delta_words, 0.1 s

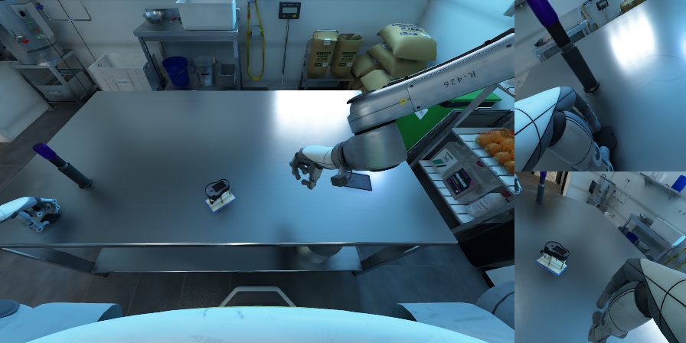R 129 455 320, -10 99 -4, -61 -2 79, 0, tips 18 39 122, 19 62 124, 6 47 80, -11 43 72. L -743 651 289, 16 99 1, -10 2 -99, 15, tips 16 -30 122, 18 -73 123, 7 -49 69, -11 -45 62. Base. Head 0 52. Camera 657, 0 79 61, 100 0 0

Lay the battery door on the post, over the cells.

R right 0t500501500i500500500m500500500r500500500 L right 1 up 5 away 1 close 14t500497499i501503499m500500500r500500500 B500500500
